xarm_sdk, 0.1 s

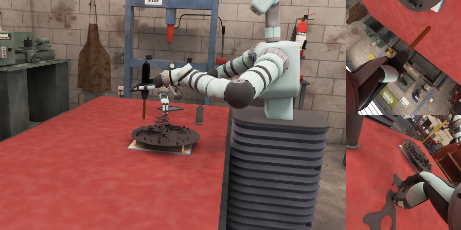R 552 -229 39, 0 0 -100, -22 98 0, 24, tips 13 21 104, 20 58 105, 5 58 105. L 567 339 276, 76 64 -16, -60 77 21, 0, tips 15 -58 96, 18 -62 106, 4 -31 101. Base. Camera 217 1551 501, 16 -96 -25, -98 -17 5
right.set_servo_cartesian([552.2, -229.3, 39.2, -180.0, 0.0, -167.5])
right.set_gripper_position(255)
right.move_thumb(12.7, 21.2, 104.3)
right.move_index(19.7, 58.1, 105.1)
right.move_middle(5.0, 57.9, 105.0)
left.set_servo_cartesian([567.0, 339.1, 276.3, 126.0, 74.7, 165.1])
left.set_gripper_position(0)
left.move_thumb(14.5, -58.0, 95.9)
left.move_index(17.5, -62.0, 105.5)
left.move_middle(4.3, -31.2, 101.1)
base.move(0.0, 0.0, 0.0)

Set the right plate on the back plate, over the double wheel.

right.set_servo_cartesian([552.3, -229.5, 35.2, -179.7, 0.3, -167.6])
right.set_gripper_position(285)
right.move_thumb(12.5, 19.0, 104.7)
right.move_index(19.9, 59.9, 105.3)
right.move_middle(4.9, 58.9, 105.3)
left.set_servo_cartesian([566.8, 338.8, 276.8, 126.7, 74.6, 165.8])
left.move_thumb(18.5, -78.0, 79.9)
left.move_index(17.0, -53.6, 103.9)
left.move_middle(4.4, -27.2, 99.1)
base.move(0.0, 0.2, 0.0)
